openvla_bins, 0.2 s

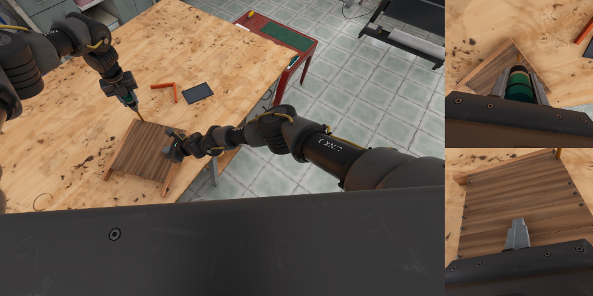R -245 11 821, -75 10 65, 26 -87 43, 0. L -370 -187 771, 0 45 89, 91 -36 18, 35. Base. Camera 790, 0 -44 -90

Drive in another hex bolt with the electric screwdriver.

128 128 128 128 128 128 0 129 129 128 128 128 128 46 128 128 128
